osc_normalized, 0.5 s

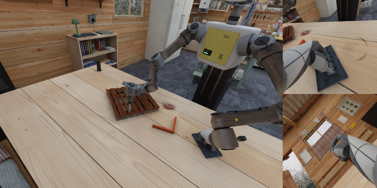R 796 25 230, 33 92 22, 82 -40 42, 0, tips 25 81 121, 25 87 105, 6 49 81, -13 42 76. L 517 369 5, -25 20 -95, 41 91 9, 0, tips 18 -41 122, 20 -59 122, 7 -47 80, -11 -43 71. Base. Camera 1104 475 605, -50 -65 -57, -83 55 9

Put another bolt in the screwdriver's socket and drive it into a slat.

[0.002, 0.002, 0.005, 0.000, 0.000, 0.000, 0.99, 0.000, 0.000, 0.000, 0.000, 0.000, 0.000, 0.000, 0.000, 0.000, 0.000, 0.000, 0.000, 0.005, 0.002, -0.002, 0.000, 0.000, 0.000, 1.00, 0.000, -0.013, -0.003, 0.000, 0.015, -0.006, 0.001, 0.000, -0.027, 0.000, 0.000, -0.037, 0.000, 0.000, 0.000]
